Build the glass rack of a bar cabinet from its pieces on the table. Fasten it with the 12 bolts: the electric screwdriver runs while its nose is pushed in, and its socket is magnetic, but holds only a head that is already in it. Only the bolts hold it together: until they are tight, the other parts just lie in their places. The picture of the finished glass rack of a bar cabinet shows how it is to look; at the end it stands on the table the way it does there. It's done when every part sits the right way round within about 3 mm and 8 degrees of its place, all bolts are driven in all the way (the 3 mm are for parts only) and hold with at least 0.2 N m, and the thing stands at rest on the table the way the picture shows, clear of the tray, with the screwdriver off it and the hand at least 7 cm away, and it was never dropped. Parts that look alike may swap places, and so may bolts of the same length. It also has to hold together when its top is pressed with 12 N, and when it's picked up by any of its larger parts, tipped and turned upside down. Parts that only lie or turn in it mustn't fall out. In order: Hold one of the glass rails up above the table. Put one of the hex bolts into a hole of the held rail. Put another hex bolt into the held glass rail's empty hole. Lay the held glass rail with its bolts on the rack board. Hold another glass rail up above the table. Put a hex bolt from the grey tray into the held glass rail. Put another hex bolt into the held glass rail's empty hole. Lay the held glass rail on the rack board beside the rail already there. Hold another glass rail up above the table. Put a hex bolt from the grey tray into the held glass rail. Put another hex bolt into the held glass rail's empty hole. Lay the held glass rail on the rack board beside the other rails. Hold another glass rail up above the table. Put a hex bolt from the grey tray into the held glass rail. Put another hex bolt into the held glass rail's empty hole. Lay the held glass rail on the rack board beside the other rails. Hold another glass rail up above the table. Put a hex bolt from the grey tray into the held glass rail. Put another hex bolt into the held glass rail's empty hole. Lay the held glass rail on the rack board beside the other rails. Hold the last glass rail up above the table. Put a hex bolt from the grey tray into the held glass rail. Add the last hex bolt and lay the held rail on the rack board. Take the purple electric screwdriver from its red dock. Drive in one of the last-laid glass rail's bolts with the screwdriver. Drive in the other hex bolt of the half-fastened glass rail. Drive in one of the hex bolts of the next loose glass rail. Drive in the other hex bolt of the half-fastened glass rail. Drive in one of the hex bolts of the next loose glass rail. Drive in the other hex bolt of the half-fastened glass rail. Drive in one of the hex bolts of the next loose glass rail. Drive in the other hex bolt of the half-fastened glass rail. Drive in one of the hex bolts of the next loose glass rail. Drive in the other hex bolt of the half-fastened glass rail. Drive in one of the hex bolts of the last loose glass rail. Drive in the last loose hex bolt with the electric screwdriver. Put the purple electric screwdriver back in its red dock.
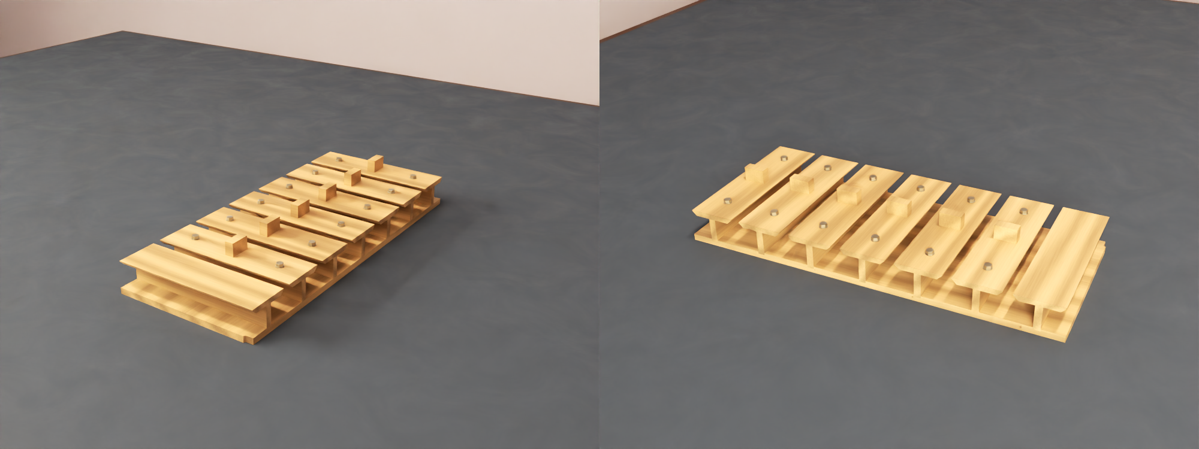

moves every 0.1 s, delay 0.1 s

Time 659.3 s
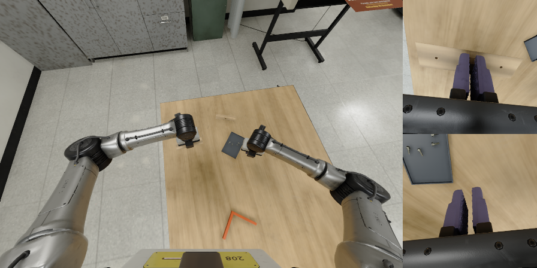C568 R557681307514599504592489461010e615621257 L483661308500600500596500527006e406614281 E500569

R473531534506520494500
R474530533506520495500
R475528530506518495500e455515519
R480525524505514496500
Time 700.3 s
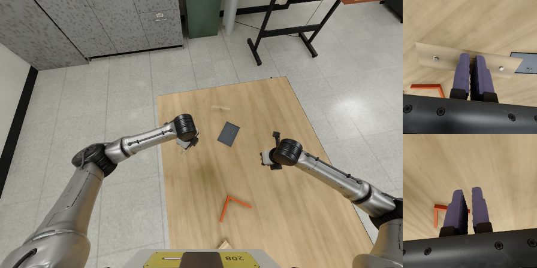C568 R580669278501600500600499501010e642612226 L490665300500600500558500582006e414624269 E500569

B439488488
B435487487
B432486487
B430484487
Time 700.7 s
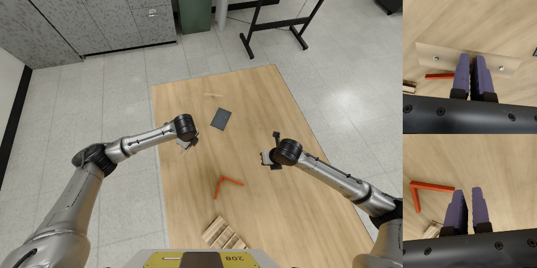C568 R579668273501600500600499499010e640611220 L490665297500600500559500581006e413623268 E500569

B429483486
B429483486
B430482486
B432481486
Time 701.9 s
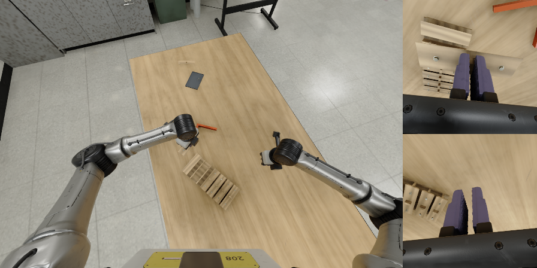C569 R576664277501600500600499500010e638607224 L486661299500600500558500581006e410619269 E500569

B480493496
B488496497
hold
hold
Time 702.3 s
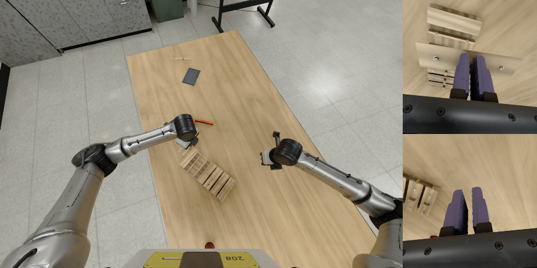C568 R580669279501600500600499499010e641612225 L491666302500600500559500581006e414624274 E500569

hold
hold
hold
hold
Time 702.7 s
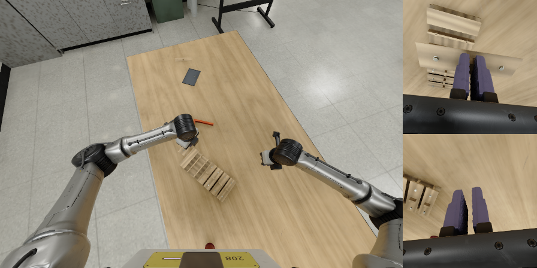C568 R580669279501600500600499499010e641612225 L491666302500600500559500581006e414624274 E500569

hold
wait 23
L501502499
L503505496
L505510491500501500500
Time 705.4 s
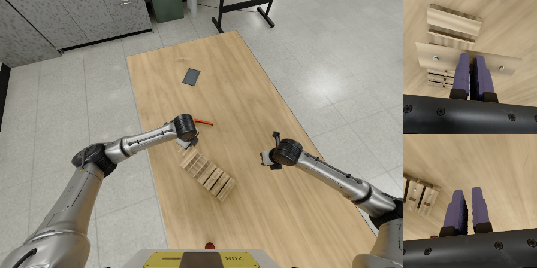C568 R580669279501600500600499499010e641612225 L491666302500600500559500581006e414625273 E500569

L508515486500502500500
L511520480500502500500
L514524475500502500500
L516528472500503500500
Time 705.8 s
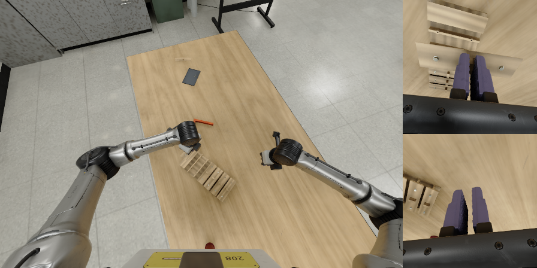C568 R580669279501600500600499499010e641612225 L494672297500600500561500579006e416628271 E500569

L517531471500503500500
L517532472500503500500
L516531476500503500500
L512528481
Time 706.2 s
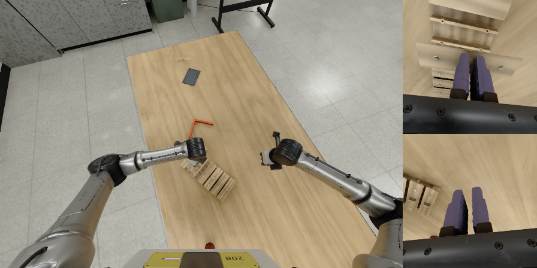C568 R580669279501600500600499499010e641612226 L501686284499600500565501576006e422637265 E500569

L508523487500501500500
L505517492
L502512496
L501507499
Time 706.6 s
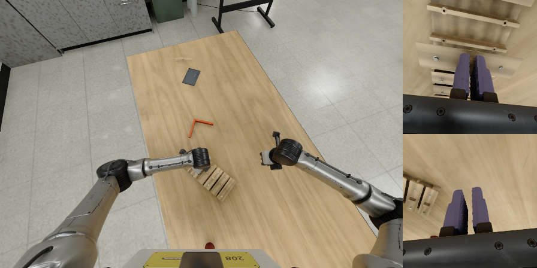C568 R580669279501600500600499499010e641612226 L504695278499600500566501575006e425640262 E500569

hold
hold
hold
hold
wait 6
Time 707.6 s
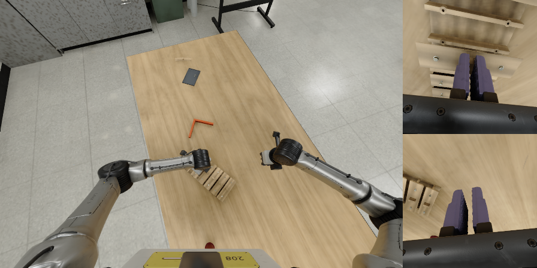C568 R580669279501600500600499499010e641612225 L504696278499600500566500576006e425640262 E500569

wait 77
L500501500
L499506500
L499511500501501500500
L500514500502501501500
L500513499
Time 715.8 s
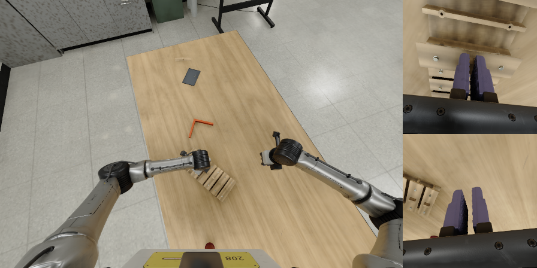C568 R580669279501600500600499499010e641612225 L504700278499600501566500575006e425640261 E500569

L500509500
L500505500
hold
L501501500
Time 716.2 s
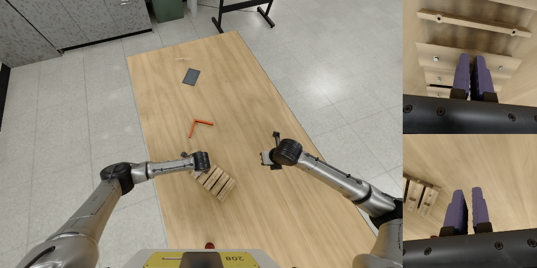C568 R580669279501600500600499499010e641612226 L504703278498600502566500575006e426641260 E500569

hold
hold
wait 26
L499500500499499499500
L499500501498499498500
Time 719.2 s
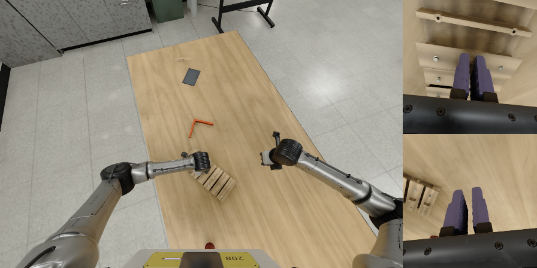C568 R580669279501600500600499499010e641612225 L504703278499600501566500575006e426641260 E500569

hold
hold
hold
hold
hold
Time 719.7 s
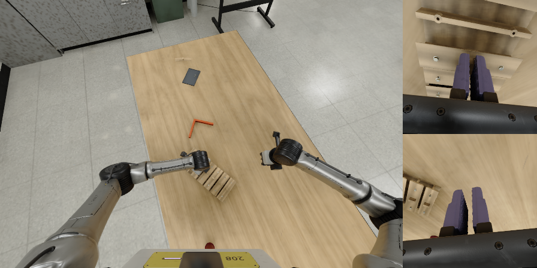C568 R580669279501600500600499499010e641612225 L504703279500600500565500576006e426641260 E500569

hold
hold
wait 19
L501500500500500501500
hold
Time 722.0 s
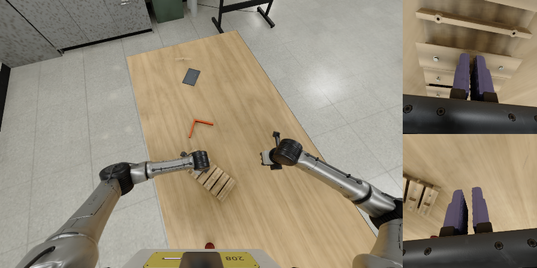C568 R580669279501600500600499499010e641612225 L504703278500600500565500576006e426641260 E500569

hold
hold
hold
hold
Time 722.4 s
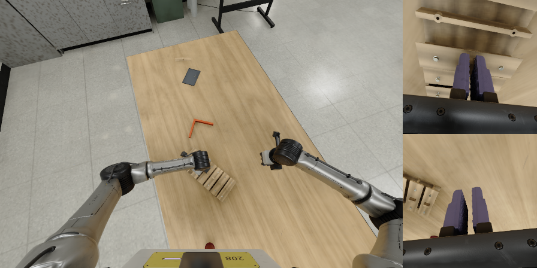C568 R580669279501600500600499499010e641612225 L504703279499600500565500576006e426641260 E500569

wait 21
L500501500
L500502500
L500502500
L500502500
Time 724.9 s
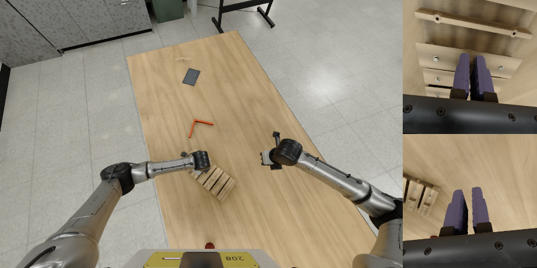C568 R580669279501600500600499499010e641612225 L504704279499600500565500576006e426641260 E500569

L500502500
L500502500
L500502500
L500502500500500500514
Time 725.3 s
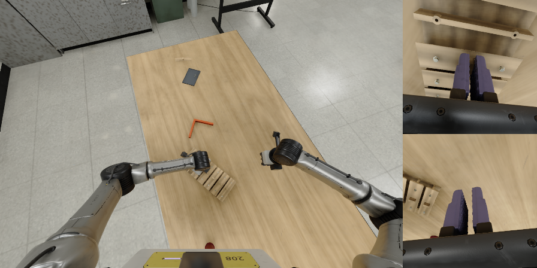C568 R580669279501600500600499499010e641612225 L504705279499600500566500576006e426642260 E500569

L500501500500500500507
hold
hold
hold
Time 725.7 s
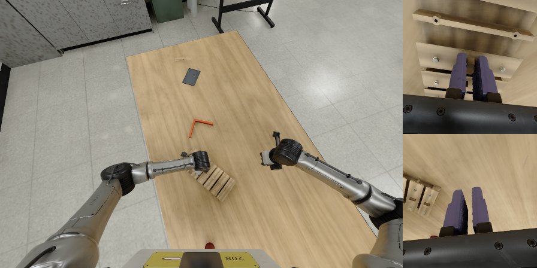C568 R580669279501600500600499499010e641612225 L504705279499600500566500576013e426642260 E500569

hold
hold
hold
hold
hold
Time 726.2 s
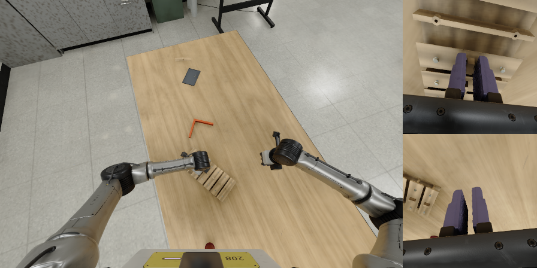C568 R580669279501600500600499499010e641612225 L504705279499600500565500576013e426642260 E500569

hold
Le501504495
hold
hold
